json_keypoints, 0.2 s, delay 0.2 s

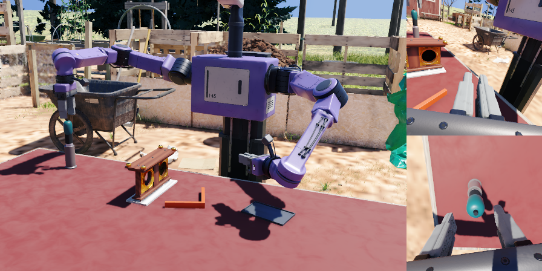R 489 -527 228, 0 -1 -100, 94 33 0, 60. L 455 217 162, -51 -85 -10, -86 51 0, 11. Base. Camera 1642 650 593, -86 -43 -27, -45 89 2
{"right": {"points": [488.8, -526.6, 347.8, 451.1, -540.5, 228.0, 526.2, -514.2, 227.6]}, "left": {"points": [516.6, 319.3, 173.5, 442.2, 224.7, 161.6, 468.5, 208.9, 161.6]}, "base": [0.0, 0.0, 0.000]}

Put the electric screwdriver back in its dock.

{"right": {"points": [489.4, -526.0, 373.7, 451.5, -540.0, 253.9, 526.6, -513.6, 253.5]}, "left": {"points": [516.8, 319.4, 173.3, 442.4, 224.8, 161.5, 468.8, 209.0, 161.5]}}
